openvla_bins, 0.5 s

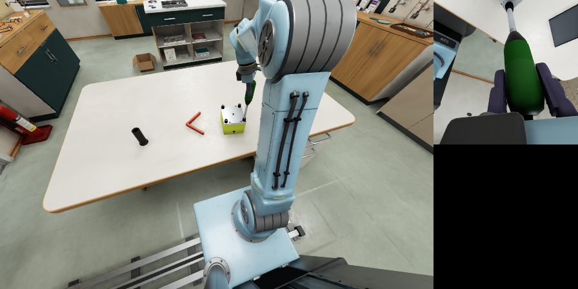R 140 -222 611, 25 63 73, 34 -77 55, 36. Base. Camera 1408, 0 -58 -82

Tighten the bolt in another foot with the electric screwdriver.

128 129 130 128 128 128 0 128 128 128
